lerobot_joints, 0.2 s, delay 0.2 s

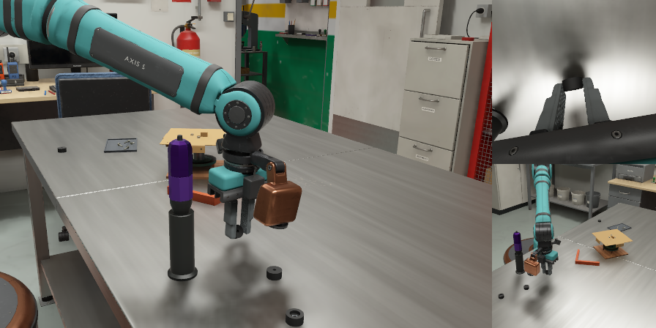R joints 47 22 89 3 72 33, 601 -571 28, -1 7 -100, 99 15 0, 24. Base. Camera 196 -1273 398, 49 82 -29, 86 -51 2
{"j1.pos": 47.3, "j2.pos": 22.4, "j3.pos": 89.0, "j4.pos": 2.8, "j5.pos": 71.9, "j6.pos": 33.2, "grip.pos": 22, "forward.pos": 0.0, "left.pos": 0.0, "turn_left.pos": 0.0}

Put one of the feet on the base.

{"j1.pos": 50.1, "j2.pos": 29.3, "j3.pos": 80.5, "j4.pos": 12.3, "j5.pos": 91.0, "j6.pos": 29.3, "grip.pos": 0, "forward.pos": 0.1, "left.pos": 0.0, "turn_left.pos": 0.0}
